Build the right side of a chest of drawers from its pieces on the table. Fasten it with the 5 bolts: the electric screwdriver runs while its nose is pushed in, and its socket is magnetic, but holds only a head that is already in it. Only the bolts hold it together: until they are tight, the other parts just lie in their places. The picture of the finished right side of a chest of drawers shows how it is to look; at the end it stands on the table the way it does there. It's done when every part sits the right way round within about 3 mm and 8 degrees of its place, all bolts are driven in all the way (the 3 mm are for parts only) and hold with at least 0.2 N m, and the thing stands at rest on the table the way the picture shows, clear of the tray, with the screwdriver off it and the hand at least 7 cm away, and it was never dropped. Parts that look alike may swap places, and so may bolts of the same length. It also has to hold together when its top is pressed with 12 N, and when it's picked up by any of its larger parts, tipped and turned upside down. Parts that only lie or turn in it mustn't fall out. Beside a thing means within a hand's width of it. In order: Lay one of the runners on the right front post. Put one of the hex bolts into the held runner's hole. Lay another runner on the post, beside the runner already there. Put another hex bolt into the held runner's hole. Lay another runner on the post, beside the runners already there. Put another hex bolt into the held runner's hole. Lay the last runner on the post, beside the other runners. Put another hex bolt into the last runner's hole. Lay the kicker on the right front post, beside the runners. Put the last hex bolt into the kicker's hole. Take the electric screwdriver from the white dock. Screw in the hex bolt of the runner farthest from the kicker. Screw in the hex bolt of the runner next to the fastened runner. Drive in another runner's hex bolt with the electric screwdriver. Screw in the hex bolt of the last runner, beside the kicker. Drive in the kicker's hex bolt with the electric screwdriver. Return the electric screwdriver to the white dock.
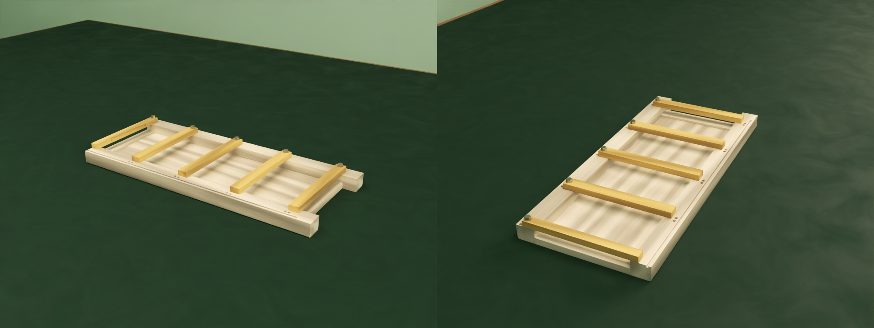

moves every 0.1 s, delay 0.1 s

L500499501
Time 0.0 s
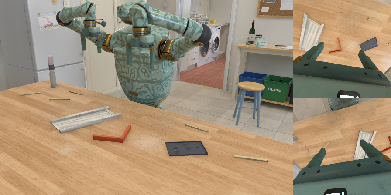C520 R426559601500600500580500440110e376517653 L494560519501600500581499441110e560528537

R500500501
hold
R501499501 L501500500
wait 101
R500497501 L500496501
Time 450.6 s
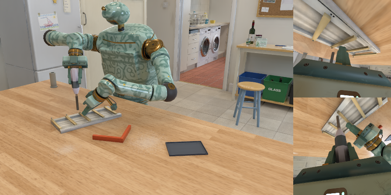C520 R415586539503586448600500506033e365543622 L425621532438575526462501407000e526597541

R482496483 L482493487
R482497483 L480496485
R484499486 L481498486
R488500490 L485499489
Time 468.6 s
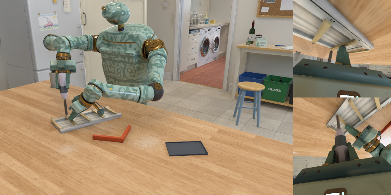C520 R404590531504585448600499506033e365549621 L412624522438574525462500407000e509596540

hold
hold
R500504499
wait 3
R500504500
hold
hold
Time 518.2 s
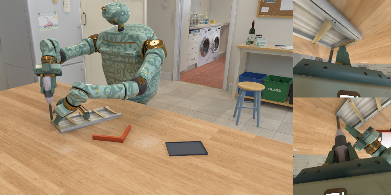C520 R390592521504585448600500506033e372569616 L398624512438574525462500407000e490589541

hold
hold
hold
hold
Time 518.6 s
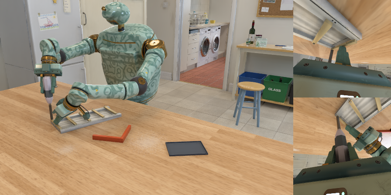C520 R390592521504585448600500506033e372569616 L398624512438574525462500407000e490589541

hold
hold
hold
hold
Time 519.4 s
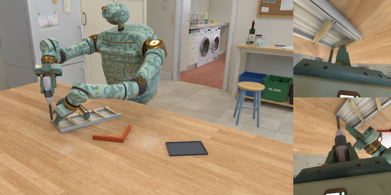C520 R390592521504585448600500506033e372569616 L398624512438574525462500407000e490589541

hold
hold
hold
hold
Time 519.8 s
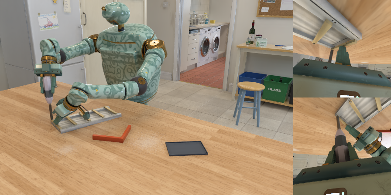C520 R390592521503585448600500506033e372569616 L398624512438574525462500407000e490589541

hold
hold
hold
hold
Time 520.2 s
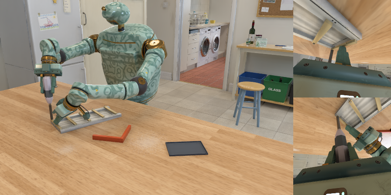C520 R390592521504585448600500506033e372569616 L398624512438574525462500407000e490589541

hold
hold
hold
hold
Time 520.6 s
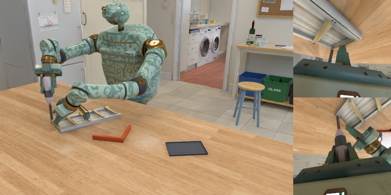C520 R390592521504585448600500506033e372569616 L398624512438574525462500407000e490589541

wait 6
R500504500
R500502499
R500500499
R501498500
R501496500
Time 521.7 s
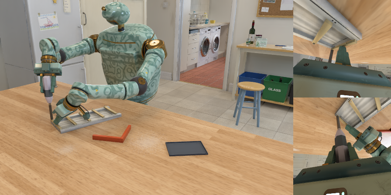C520 R390591520504585448600500506033e372568615 L398624512438574526462501407000e490589541

R500494500
R500492500
hold
R501497501
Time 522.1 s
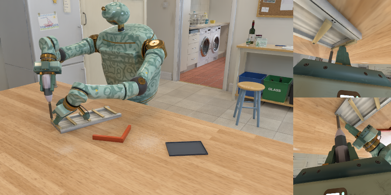C520 R390589520504585448600499506033e372567615 L398624511438574526462501407000e490589541

hold
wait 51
R500497501 L500499501
R500495501 L501496501500500500514
R501493501 L502491501500501500506
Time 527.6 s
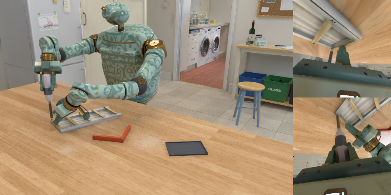C520 R390589520504585448600499506033e372567615 L398624511438574526462501407000e490589541

R501493501 L505485500
R501493501 L509480498
R500494501 L513476496500499500521
L519473495
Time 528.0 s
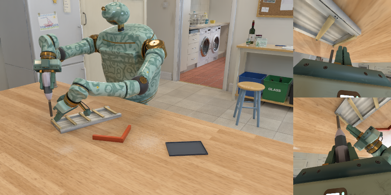C520 R390587520504585448600499506033e373565615 L400619511439575526462501408002e492587539

L525471494500500500533
L528470492
L529469491500501500513
L528471493
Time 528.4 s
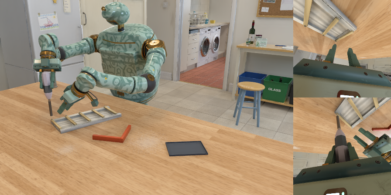C520 R390586520504585448600499506033e373565615 L410606508438575525463500407036e501583535

L527472494500500500508
L523476495
L519481496501501500500
L513487497
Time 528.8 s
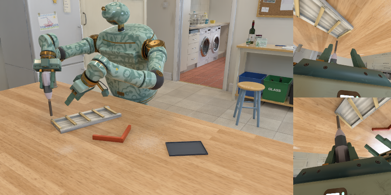C520 R390586520504585448600499506033e373565615 L422595505438575525463500407057e510578533

L508492498
L504496500
L502498501500500500506
hold
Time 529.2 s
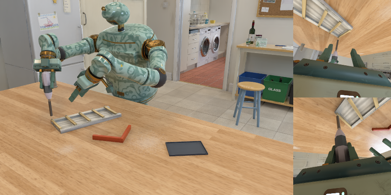C520 R390586520504585448600499506033e373565615 L426591503439575526462501408057e512576532

L500499501500500500497
hold
hold
hold
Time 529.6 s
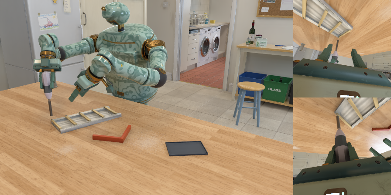C520 R390586520504585448600499506033e373565615 L426591503439575526462501408060e512576532

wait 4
B499497500
B497491500
B495483500
B492475500
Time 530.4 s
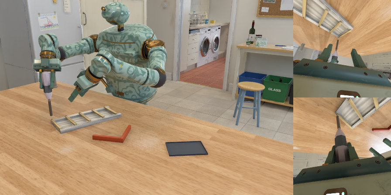C520 R389587521504586448600499506033e372565616 L425591505439574526462501408060e511576533

B490468501
B489462501
B486455501
B484450500
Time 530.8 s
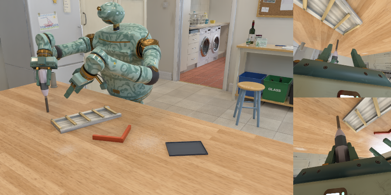C520 R380586533504585448600499506033e363565628 L417591516438574526462501407060e502576545

B484446500
L500499501 B483443501
B481440501
B481439501
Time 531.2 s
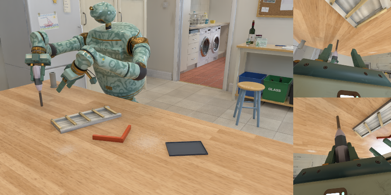C520 R365586553504585448600499507033e348565647 L402591536439575526462501407060e488576565

B481438501
B481439500
B482441500
B483443501
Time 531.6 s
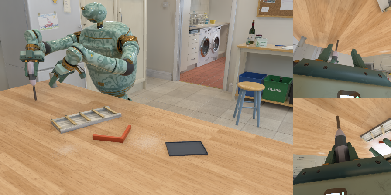C520 R348586575504585448600499507033e331565670 L385591559439575526462501407060e471576588

B484448501
B485452501
B487458500
B489464500
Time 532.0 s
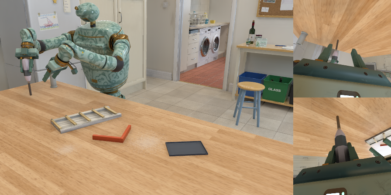C520 R334586595504585448600499507033e316565689 L370591578438575525463501407060e456576607

B491471500
B493478500
B495485500
hold
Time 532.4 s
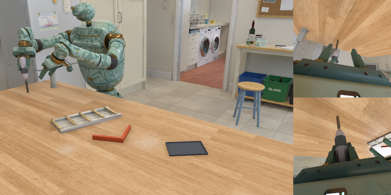C520 R325586606504585448600499507033e308565700 L362591589439575525463501407060e448576619

hold
hold
hold
R500497502
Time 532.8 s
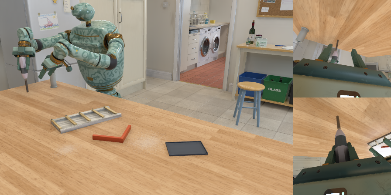C520 R325587607504585448600499507033e307565702 L361591590438575525463501407060e447576620

hold
hold
hold
hold
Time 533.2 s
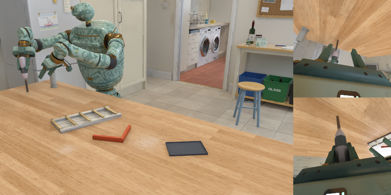C520 R325586607504585448600499507033e307565702 L361591591438575525463501407060e447576620

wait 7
R501498502
R502496505500499500500
R503494510500497500500
R506490517500495500500
R508486525501493500500
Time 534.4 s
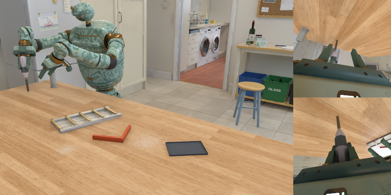C520 R325585609505585448600499509033e305565703 L361591591438575525463501407060e447576620

R510482535501491500500
R512479541501489500500
R514479544501487500500
R515479544501487500500
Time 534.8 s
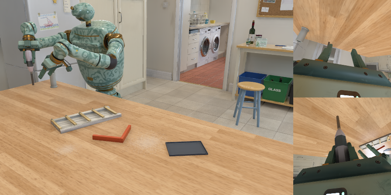C520 R330578623512586450598500522032e297565710 L361591591438575526463501407060e447576620

R516480545501487500500
R516481547501486500500
R515483547501486500500
R514485547501487500500e486494519
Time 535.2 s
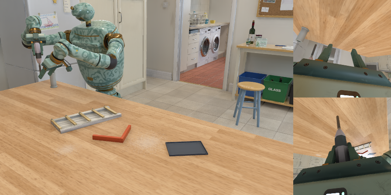C520 R336570643521586453591500541033e288561719 L361591591438575526463501407060e447576620

R513489544500488500500
R512494538500489499500
R510496531500491499500
R508498523500493500500
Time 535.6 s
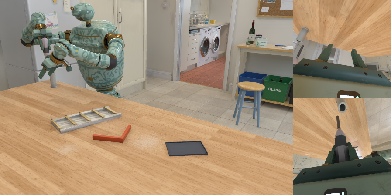C520 R342566662530586457582500557033e283559727 L361591591438575526463501407060e447576620

R505501514500496500500
R502502507
R500501503
hold
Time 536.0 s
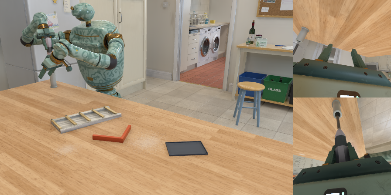C520 R344566668533585459578500562033e281560730 L361591591438575525463501407060e447576620

hold
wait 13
R501499501
R501500500
R501502500
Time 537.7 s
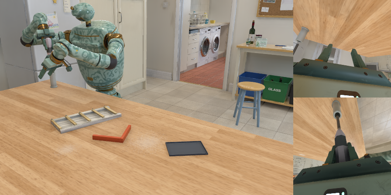C520 R344567668533585459579500562033e281560730 L361591591438575525463501407060e447576620

R501506500
R502509500500499500500
R502510500
R501512500
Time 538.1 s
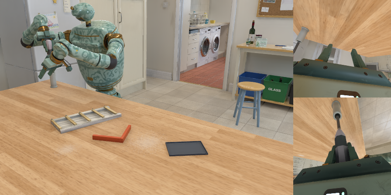C520 R345570668533585460578499563033e281562730 L361591591438575525463501407060e447576620

R500516501
R500519501
R500522501
R501525501
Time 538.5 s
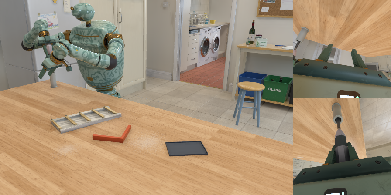C520 R345579668533585460578499563033e281568731 L361591591438575525463501407060e447576620

R501526501
R500524502
R500519502
R500514501
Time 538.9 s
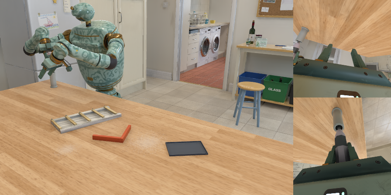C520 R345590668533585460578499563033e282577734 L361591591438575525463501407060e447576620

R500509501
R501505501
R501503501
hold
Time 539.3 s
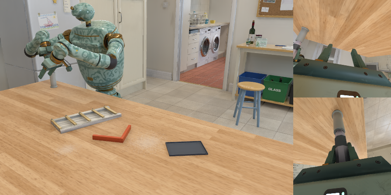C520 R345595668533586460578499563033e282581736 L361591591438575525463501407060e447576620

R501500500
hold
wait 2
Re485459511
hold
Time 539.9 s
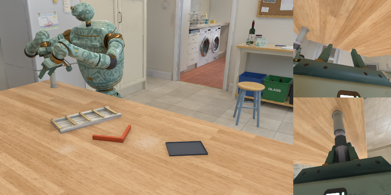C520 R345595668533586460578499563033e282582736 L361591591438575525463501407060e447576620

R500499501500500499514
R501500500500500499512
R501500500500500500518
R500499501500500500500
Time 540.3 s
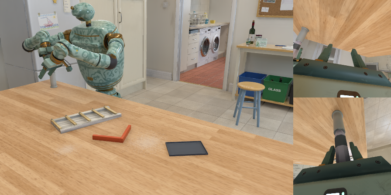C520 R345595668533585460578499563045e279571739 L361591590438575525463501407060e447576620

R500499501
hold
hold
R500498501
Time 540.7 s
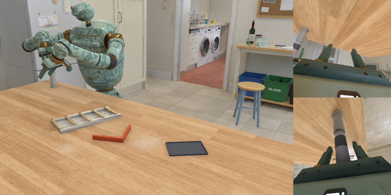C520 R345595668533585460578499563064e278571739 L361591591438575525463501407060e447576620

R499496502
R497492504500500500505
R496487507500500500503
R494481509
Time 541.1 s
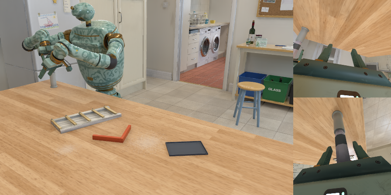C520 R344593669533585460578499563069e278570740 L361591591438575525463501407060e447576620

R491476510
R491474510
R493473511
R494474510
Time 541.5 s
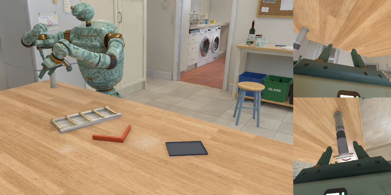C520 R340582673533585460578499562067e276563744 L361591591438575525463501407060e447576620

R495478508
R496484506
R498489504
R499493502
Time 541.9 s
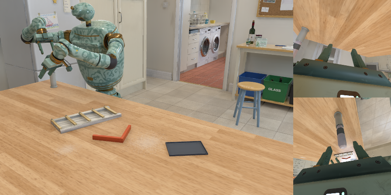C520 R338574676533585460578499562067e275557747 L361591591438575525463501407060e447576620

hold
hold
hold
hold
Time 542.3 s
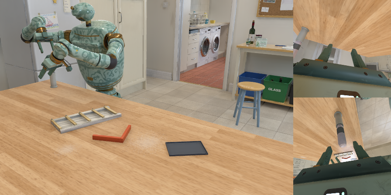C520 R338573677533585460578499563067e275556747 L361591591438575525463501407060e447576620

hold
hold
hold
hold
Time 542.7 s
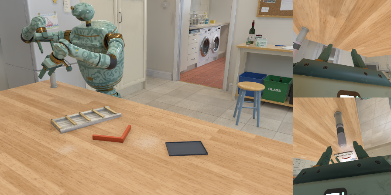C520 R338573677533585460578499563067e275556747 L361591591438575525463501407060e447576620

hold
hold
hold
hold
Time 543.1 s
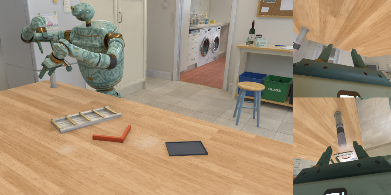C520 R338573677533585460578499563067e275556747 L361591591438575525463501407060e447576620

done
